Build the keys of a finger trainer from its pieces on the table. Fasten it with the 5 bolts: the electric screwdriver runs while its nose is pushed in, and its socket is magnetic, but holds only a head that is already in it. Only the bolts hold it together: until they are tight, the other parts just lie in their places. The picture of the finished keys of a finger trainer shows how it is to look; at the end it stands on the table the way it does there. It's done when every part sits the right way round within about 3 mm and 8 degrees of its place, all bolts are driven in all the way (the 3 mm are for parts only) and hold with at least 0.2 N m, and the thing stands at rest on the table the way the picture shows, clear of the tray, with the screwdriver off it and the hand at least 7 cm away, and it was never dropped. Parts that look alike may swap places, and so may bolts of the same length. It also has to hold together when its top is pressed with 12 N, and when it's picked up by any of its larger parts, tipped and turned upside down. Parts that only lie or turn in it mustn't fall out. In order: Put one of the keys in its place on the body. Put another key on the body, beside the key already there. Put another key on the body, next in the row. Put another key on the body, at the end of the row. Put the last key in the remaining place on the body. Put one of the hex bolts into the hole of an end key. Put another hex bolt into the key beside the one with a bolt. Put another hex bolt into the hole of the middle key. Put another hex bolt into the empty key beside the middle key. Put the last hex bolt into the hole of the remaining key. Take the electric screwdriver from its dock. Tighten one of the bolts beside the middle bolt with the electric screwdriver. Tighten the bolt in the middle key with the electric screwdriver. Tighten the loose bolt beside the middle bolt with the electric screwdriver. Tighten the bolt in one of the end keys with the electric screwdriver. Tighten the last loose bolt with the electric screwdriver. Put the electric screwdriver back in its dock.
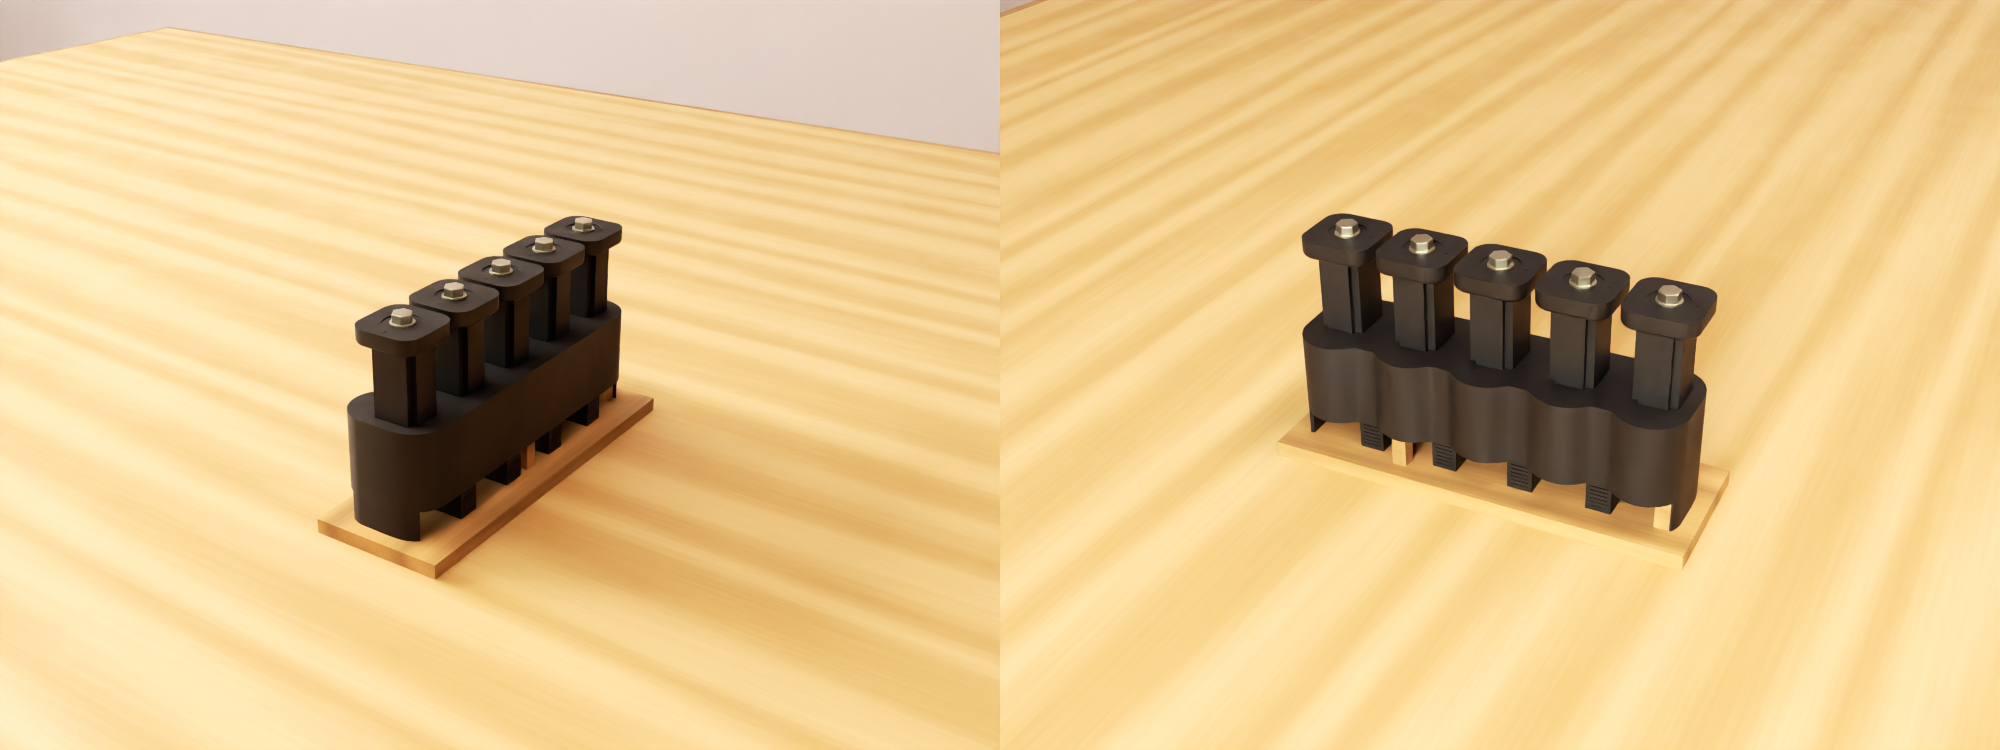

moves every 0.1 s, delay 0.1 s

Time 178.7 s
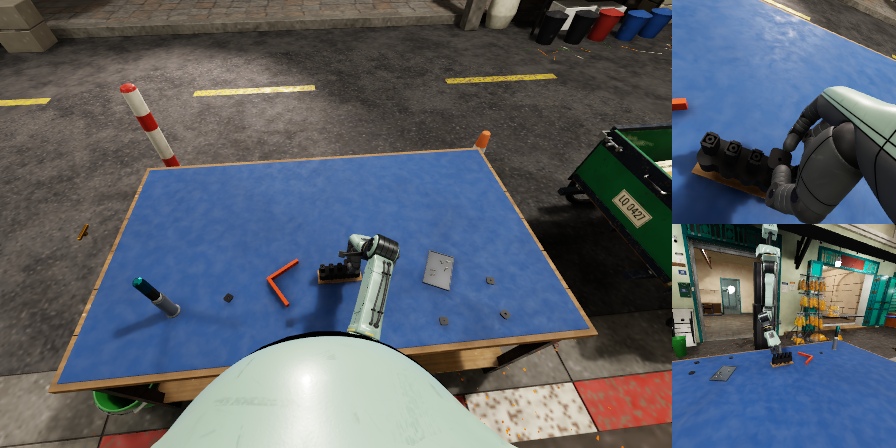C553 R509721376474596487499513599010t522535629i524576630m508554577r486551569e505663270

hold
hold
R500500500
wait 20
R500501500
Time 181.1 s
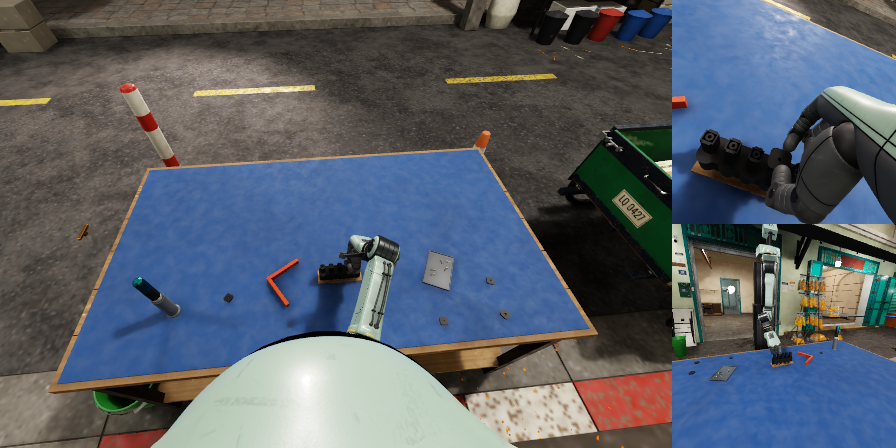C553 R510722376474596487499513599010t522535629i524576630m508554577r486551569e505663270

hold
hold
R501500499
R502500498
R502500499500501501500
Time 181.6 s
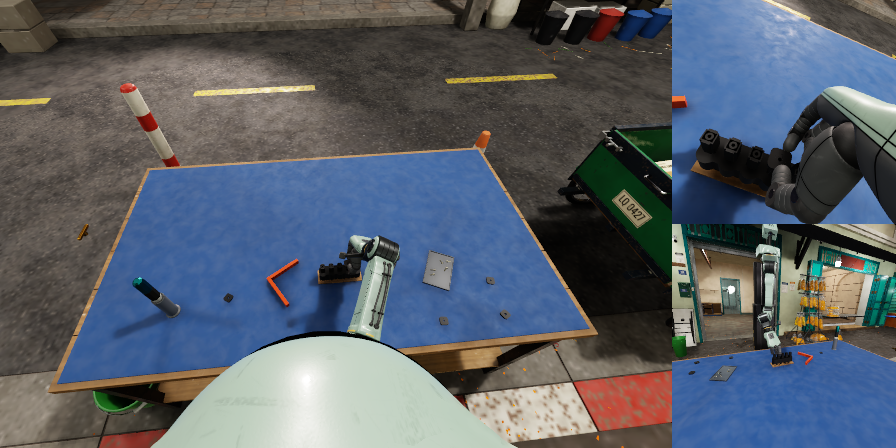C553 R510722376474596487499513599010t522535629i524576630m508554577r486551569e505663270

R501500499501501503500
R501500499503500504500
R502501499504500504500
R501501500504500504500
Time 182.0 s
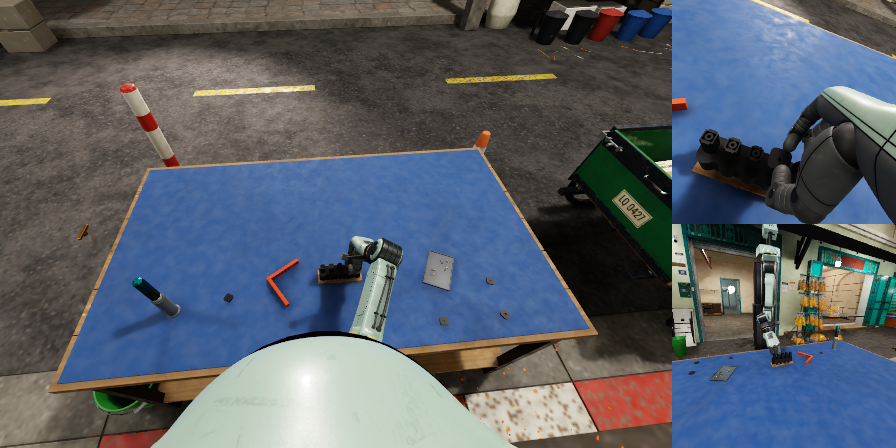C553 R510722375470595490499510600010t522535629i524576630m508554577r486551569e506664268

R501500500504500505500
R501500499503500504500
R500500499502500502500
hold
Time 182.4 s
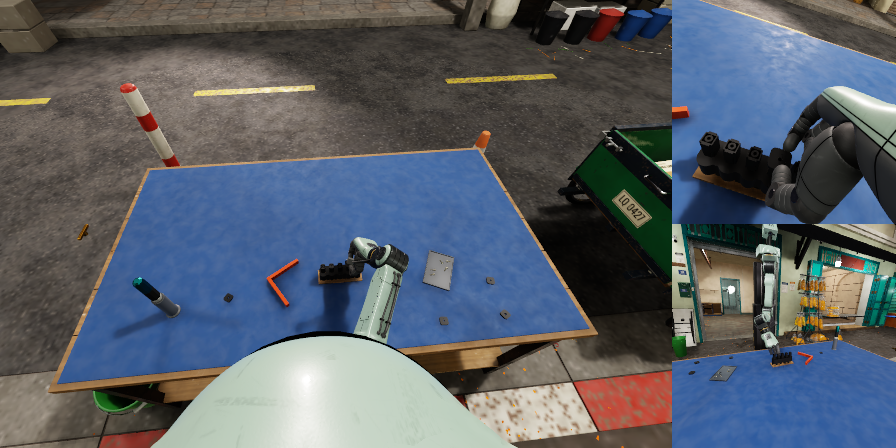C553 R510722375465593495498505600010t522535629i524576630m508554577r486551569e506664267

hold
hold
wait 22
R499501500
hold
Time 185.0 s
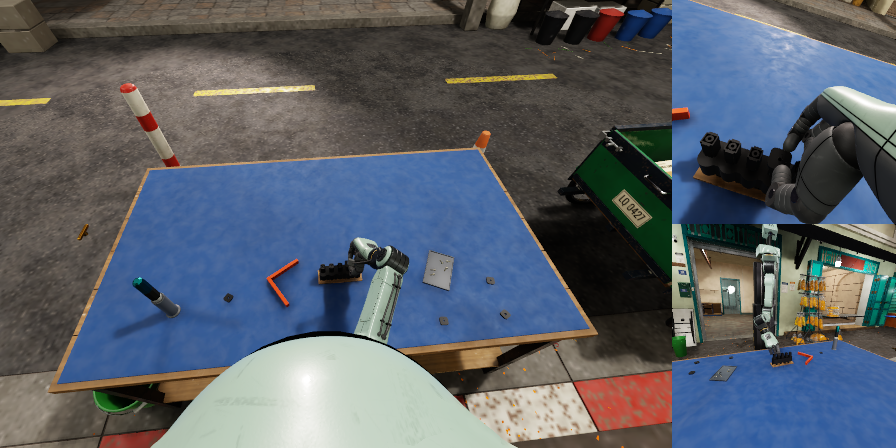C553 R510722375464593496498504600010t522535629i524576630m508554577r486551569e506664267

R499500500
R499500500
hold
R499500500
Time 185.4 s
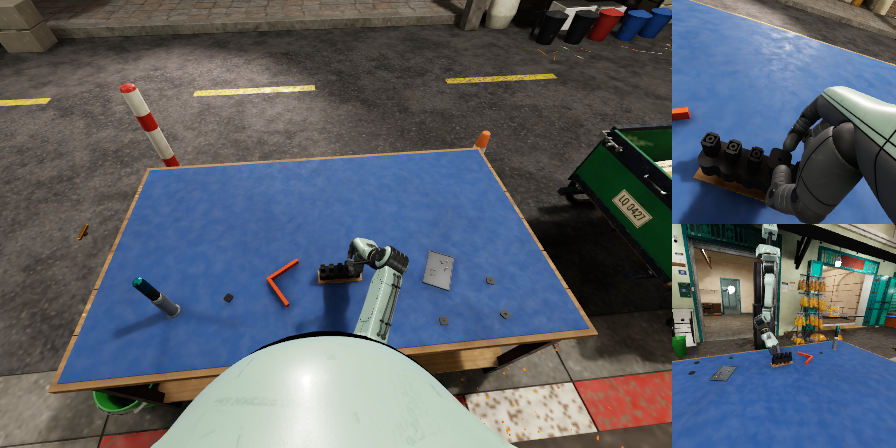C553 R510723376464593496498504600010t522535629i524576630m508554577r486551569e506664267

hold
hold
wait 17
Rt500501499i500498499
Rt499500500i500499500
